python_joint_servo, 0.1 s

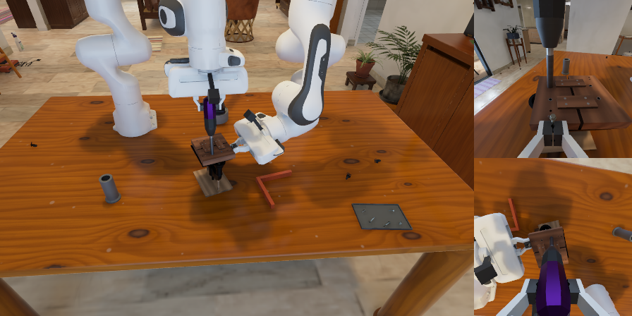R joints 16 -5 25 127 -1 55 34, 451 -19 312, 5 -2 -100, 14 -99 2, 33. L joints 11 12 14 153 129 66 10, 424 54 149, 31 -93 -21, -95 -31 0, 2. Camera 1118 3 669, -78 6 -63, 7 100 1
right.servo_j([0.285, -0.086, 0.436, 2.223, -0.009, 0.967, 0.589])
right.gripper.move(0.033)
left.servo_j([0.191, 0.211, 0.240, 2.678, 2.256, 1.156, 0.168])
left.gripper.move(0.002)

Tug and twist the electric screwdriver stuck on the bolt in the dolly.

right.servo_j([0.288, -0.073, 0.446, 2.215, -0.047, 0.982, 0.620])
right.gripper.move(0.023)
left.servo_j([0.198, 0.223, 0.246, 2.663, 2.264, 1.149, 0.167])
left.gripper.move(0.000)
